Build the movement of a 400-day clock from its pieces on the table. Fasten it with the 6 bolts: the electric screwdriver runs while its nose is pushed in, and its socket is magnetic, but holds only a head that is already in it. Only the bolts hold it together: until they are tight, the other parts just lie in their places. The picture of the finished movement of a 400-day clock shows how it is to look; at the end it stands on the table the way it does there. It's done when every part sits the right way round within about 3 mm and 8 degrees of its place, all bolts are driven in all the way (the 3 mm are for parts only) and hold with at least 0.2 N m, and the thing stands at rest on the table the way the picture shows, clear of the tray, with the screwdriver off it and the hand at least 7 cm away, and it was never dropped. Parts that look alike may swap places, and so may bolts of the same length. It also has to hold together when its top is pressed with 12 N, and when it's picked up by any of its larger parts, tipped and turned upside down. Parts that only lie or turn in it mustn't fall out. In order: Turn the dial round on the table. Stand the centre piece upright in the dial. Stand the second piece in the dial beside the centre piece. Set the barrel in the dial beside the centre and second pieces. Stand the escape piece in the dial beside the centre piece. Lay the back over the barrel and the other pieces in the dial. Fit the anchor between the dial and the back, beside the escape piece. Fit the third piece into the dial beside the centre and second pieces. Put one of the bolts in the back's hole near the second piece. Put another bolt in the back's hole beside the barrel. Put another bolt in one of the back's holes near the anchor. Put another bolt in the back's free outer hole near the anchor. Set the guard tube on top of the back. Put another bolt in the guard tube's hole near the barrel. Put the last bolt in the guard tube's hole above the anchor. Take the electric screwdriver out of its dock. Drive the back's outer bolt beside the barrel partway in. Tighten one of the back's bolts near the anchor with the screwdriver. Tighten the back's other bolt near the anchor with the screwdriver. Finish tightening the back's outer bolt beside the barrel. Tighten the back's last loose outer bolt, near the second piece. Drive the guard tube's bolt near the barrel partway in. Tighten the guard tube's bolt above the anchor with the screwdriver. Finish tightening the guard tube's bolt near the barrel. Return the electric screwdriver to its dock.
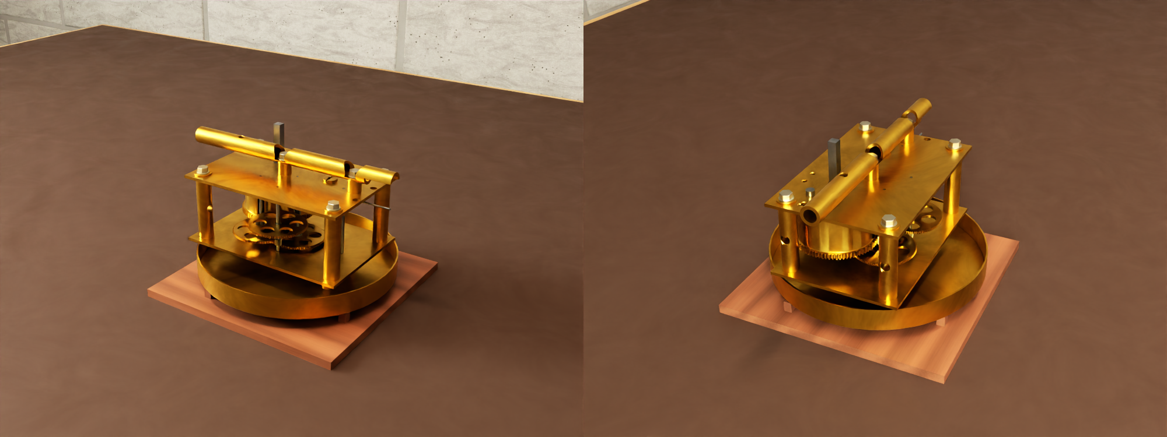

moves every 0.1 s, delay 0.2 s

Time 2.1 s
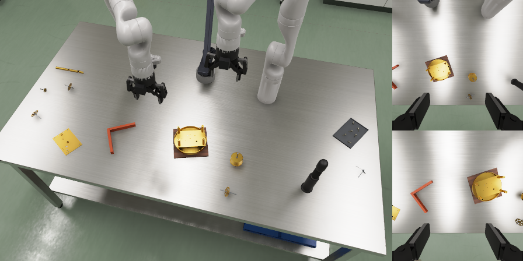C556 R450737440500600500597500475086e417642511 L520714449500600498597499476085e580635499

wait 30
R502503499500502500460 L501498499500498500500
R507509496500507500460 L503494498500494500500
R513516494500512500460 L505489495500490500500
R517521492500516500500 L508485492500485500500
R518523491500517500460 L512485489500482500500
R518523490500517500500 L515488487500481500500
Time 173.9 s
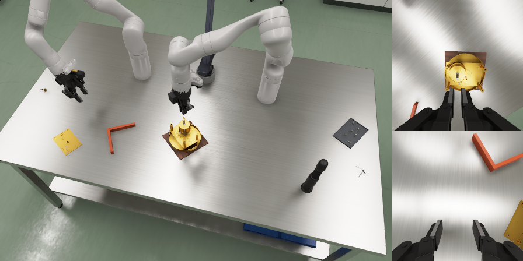C556 R356791492537591481480488403050e355660553 L481766451499600499560499420011e554659446

R451499522506508508500
R450499523506509508500
R450498522506509508500
R452498521505509508500
R453499521504508508500
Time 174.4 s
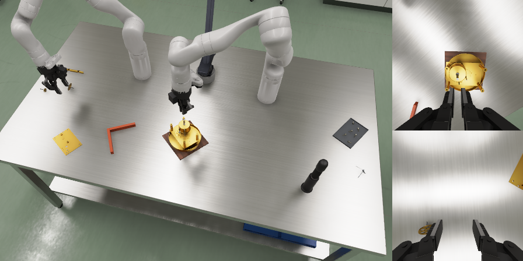C556 R329790504521597486466494406050e357658554 L481766451499600498560499420011e554659446

R452499522504508509500
R452499522504509509500
R455498520504509508500
R465499516503507506500
R477499510502504505500
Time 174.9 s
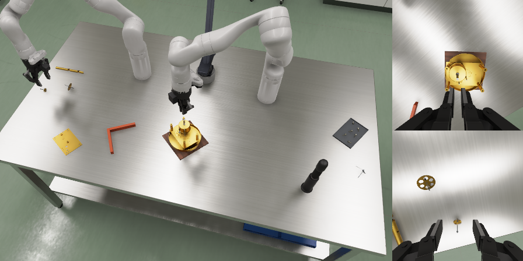C556 R304789515505599491452494412050e355660554 L481766451499600498560499420011e554659446

R489500505
R496499501
hold
hold
hold
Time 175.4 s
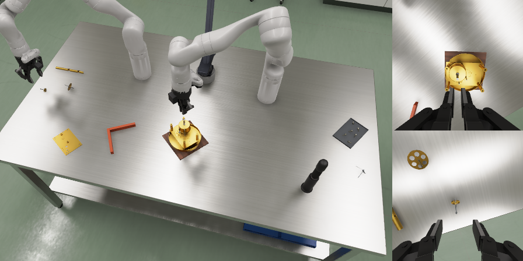C556 R296789519499600493448494415050e353661553 L481766451499600498560499420011e554659446

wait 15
R500504500500500500463
R500513501500499500500
R500522501500498499500
R500529500500497500500
R500529500500497500500
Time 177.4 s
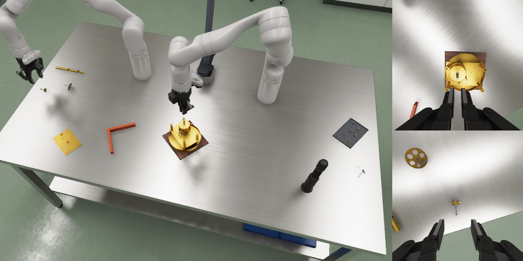C556 R296792519500600493449494414034e352662553 L481766451499600499560499420011e554659446

R501527499500498500500
R499520499
R500516499
R500511500
R501507500
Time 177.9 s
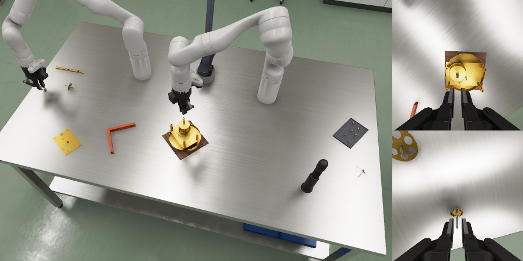C556 R296805519500600493452494413013e345669553 L481766451499600498560499420011e554659446

R500502499500500501487
hold
hold
hold
hold
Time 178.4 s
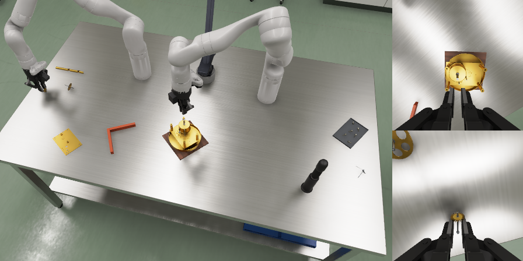C556 R296808519500600493452494413006e344670552 L481766451499600498560499420011e554659446

hold
hold
hold
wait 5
Re498503509
hold
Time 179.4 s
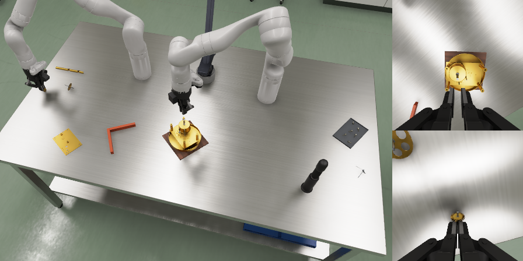C556 R296808519499600493452494413002e344670552 L481766451499600499560499420011e554659446

hold
hold
hold
hold
hold
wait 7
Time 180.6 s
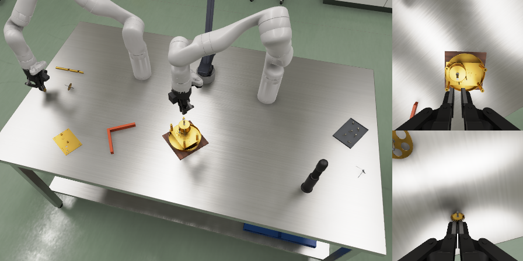C556 R296808519499600493452494413002e343671554 L481766451499600499560499420011e554659446

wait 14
L500499500500500500505
R500495500 L497493500499501503500
R501489500 L494485500498502508500
R505484497500499499500 L490479501498503511500
R513483493500498498500 L488477501498503512497
R522485488501496497500 L482476503497504514500
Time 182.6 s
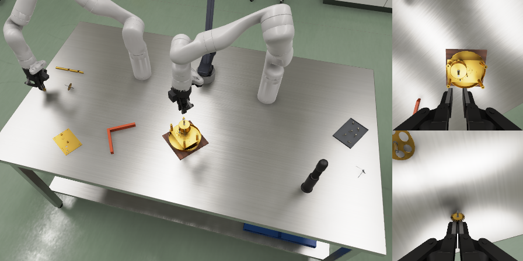C556 R296805519499600493452493413002e345670555 L480763451494600497559501419016e557656447

R529488485501495496500 L476477503496504516500
R538491482501495495500 L471482504496505517500
R542491480501495494500 L467487504496505517500
R544490478501494494500 L467497503496504516500e504500499
R543491480501493494500 L469505504495504516500e499503496
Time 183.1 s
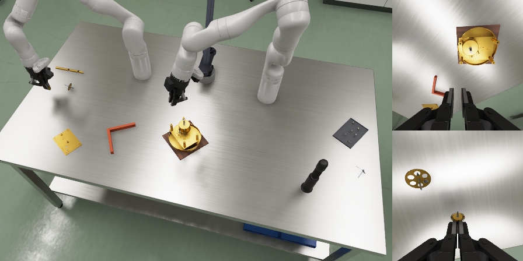C556 R308799513505600494457497410002e350664552 L469752453468595492551510415013e567651453

R542491481501494494500 L474512504496504515500
R541491480501494494500 L479514505496503513500
R541491480501494494500 L485514503496503511500
R539491480500494494500 L491511503497502508500
R541492481500494494500 L496508502499501505500e493492518
